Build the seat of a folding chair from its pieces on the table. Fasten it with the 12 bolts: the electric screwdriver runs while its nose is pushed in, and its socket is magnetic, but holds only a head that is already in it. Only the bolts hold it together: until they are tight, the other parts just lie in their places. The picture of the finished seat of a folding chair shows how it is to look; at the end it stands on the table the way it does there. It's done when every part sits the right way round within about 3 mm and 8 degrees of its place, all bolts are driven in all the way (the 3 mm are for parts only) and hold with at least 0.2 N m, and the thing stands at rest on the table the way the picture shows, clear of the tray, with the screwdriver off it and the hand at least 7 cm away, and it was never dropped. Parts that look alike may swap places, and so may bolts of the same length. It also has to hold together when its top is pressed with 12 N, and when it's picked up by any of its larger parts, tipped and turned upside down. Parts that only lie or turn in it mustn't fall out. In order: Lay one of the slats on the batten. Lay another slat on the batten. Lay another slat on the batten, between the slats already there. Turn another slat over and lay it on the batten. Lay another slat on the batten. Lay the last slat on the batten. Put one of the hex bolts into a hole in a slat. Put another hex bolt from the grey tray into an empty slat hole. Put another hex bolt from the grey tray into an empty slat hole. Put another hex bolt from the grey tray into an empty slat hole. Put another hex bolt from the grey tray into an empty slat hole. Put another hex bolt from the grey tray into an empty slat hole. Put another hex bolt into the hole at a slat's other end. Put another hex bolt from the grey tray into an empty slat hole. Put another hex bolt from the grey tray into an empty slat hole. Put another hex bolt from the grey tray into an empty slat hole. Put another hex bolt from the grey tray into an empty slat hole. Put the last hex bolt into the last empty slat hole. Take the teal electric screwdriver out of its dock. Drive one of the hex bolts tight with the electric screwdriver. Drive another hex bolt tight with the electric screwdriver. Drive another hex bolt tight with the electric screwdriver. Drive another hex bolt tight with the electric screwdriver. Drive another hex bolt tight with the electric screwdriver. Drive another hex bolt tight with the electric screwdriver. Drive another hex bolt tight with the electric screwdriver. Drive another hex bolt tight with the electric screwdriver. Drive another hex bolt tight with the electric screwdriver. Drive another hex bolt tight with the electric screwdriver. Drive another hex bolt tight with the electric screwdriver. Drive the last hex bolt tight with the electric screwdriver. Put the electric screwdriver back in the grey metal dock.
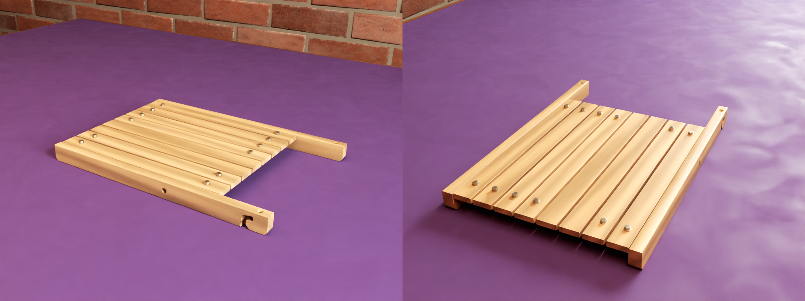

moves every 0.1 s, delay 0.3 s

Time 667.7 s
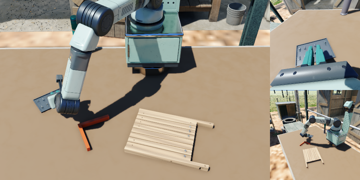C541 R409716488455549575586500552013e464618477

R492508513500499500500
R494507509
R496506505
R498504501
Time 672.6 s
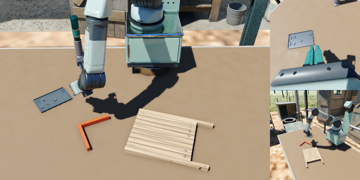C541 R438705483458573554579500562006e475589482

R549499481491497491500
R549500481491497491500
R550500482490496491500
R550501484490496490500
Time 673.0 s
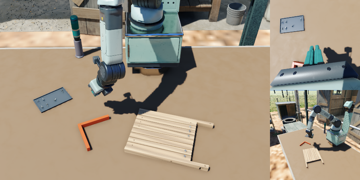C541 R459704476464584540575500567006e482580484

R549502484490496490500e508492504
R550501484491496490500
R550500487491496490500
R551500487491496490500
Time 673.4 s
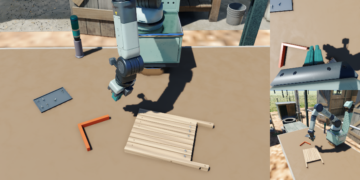C541 R481704468475594525571500571006e488575486

R552501488491496490500
R552502488491496490500
R553503487492496490500
R552504487492496490500
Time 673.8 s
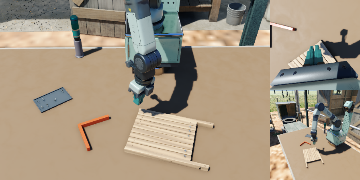C541 R503704463488599511566500575006e494572487

R551504487492496489500
R551504488492495489500
R549505488492496489500
R543506491493497490500
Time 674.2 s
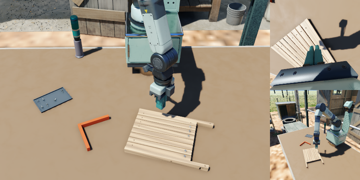C541 R526705457502600498561500579006e502572485

R535507493494497492500
R525506494496498495500
R514506496498499497500
R505505499
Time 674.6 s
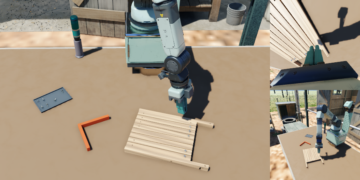C541 R546708453518598488557499582006e512575483

R501503500
hold
hold
hold
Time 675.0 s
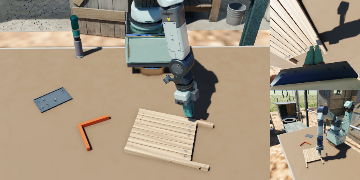C541 R552710452522597486556500583006e518577481

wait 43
R500502500
R500506500
R500511500
R500515500
R500513500
R500510500
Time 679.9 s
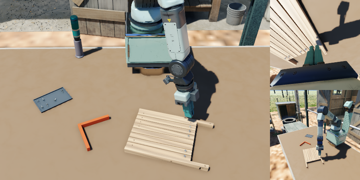C541 R552711452522597486556500583006e519578480

R500507500
R500504500
R500503500
R500503500
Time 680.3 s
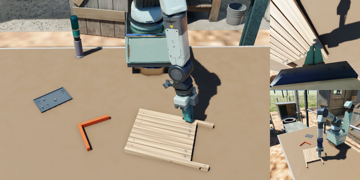C541 R552717452522597486556500583006e523582478

hold
R500502501
hold
hold
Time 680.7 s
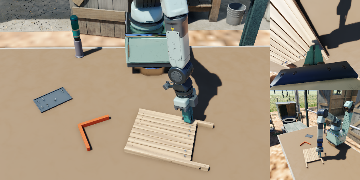C541 R552718452522597486556500583006e524583478

R499502500
R499502499
R500502499
R501503500
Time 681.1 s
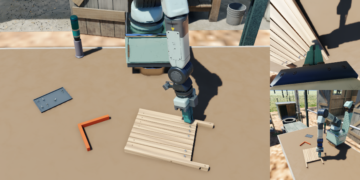C541 R552718452522596485556500583006e524583478

hold
hold
R501504501
hold
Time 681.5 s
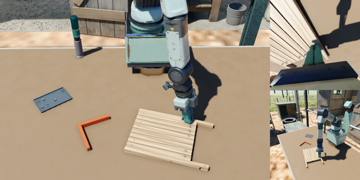C541 R552718451522596486556500583006e524584478

R501504501500499500500
hold
hold
hold
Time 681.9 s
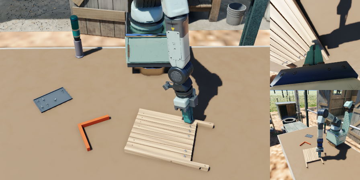C541 R552718451522596485556500583006e524583478

hold
hold
hold
R501503500
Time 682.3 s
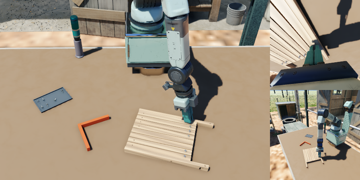C541 R552718451522596485555500583006e525583478

R502502500
hold
R501502501
hold
R501500502
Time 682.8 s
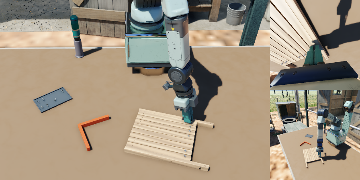C541 R552719451522596485555500584006e524584478

R500500501
R499500501
R498500500
R498500499
